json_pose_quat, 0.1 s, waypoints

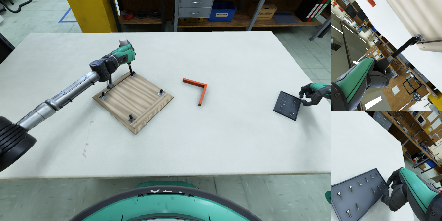R 516 -642 26, 8 -1 -100, 98 -16 8, 2, tips 18 35 107, 18 59 108, 6 43 74, -10 40 66, -22 39 60. L 729 196 159, 96 27 -6, -26 96 15, 0, tips 35 -63 103, 20 -37 69, 6 -36 69, -9 -32 66, -22 -30 63. Base. Head 0 52. Camera 112 0 560, 54 0 -84, 0 -100 0
{"right": {"position": [0.516, -0.642, 0.026], "rotation": [0.031, 0.761, 0.647, 0.025], "gripper": 0.002, "thumb": [0.018, 0.035, 0.107], "index": [0.018, 0.059, 0.108], "middle": [0.006, 0.043, 0.074], "ring": [-0.010, 0.040, 0.066], "little": [-0.022, 0.039, 0.060]}, "left": {"position": [0.729, 0.196, 0.159], "rotation": [0.669, -0.045, 0.728, 0.142], "gripper": 0.000, "thumb": [0.035, -0.063, 0.103], "index": [0.020, -0.037, 0.069], "middle": [0.006, -0.036, 0.069], "ring": [-0.009, -0.032, 0.066], "little": [-0.022, -0.030, 0.063]}, "base": [0.000, 0.000, 0.000], "head": [0.001, 0.908]}

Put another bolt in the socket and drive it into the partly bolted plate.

{"right": {"rotation": [0.030, 0.762, 0.646, 0.027], "index": [0.018, 0.060, 0.108]}, "left": {"position": [0.730, 0.194, 0.158], "rotation": [0.668, -0.043, 0.729, 0.144], "thumb": [0.035, -0.066, 0.102], "index": [0.021, -0.045, 0.055], "middle": [0.005, -0.043, 0.057], "ring": [-0.010, -0.041, 0.054], "little": [-0.022, -0.039, 0.049]}, "head": [0.003, 0.908]}
